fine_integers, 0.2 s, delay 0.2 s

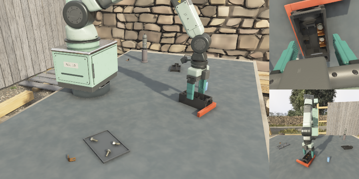R 521 38 54, 0 0 -100, -40 -92 0, 78. Camera 638 -919 476, -36 84 -40, 92 39 -1
52124,3751,5427,-30743,6371,-2,7814

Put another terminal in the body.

49688,-849,8371,-30592,7053,-27,3814
